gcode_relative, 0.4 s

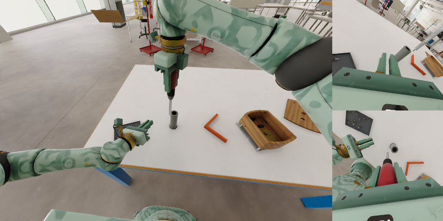R 508 21 1064, 0 0 -100, 87 -50 0, 35. L 479 118 865, 88 -40 -27, -30 -89 34, 10. Base. Head 6 48. Camera 176 7 1297, 67 6 -74, 10 -100 0

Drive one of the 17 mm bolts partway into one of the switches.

T1 G91 G1 X2.9 Y-84.2 Z-6.8 A0.2 B-0.2 C0.0 S24.8
T2 G91 G1 X1.6 Y17.7 Z-13.4 A-16.9 B23.3 C7.5 S9.8
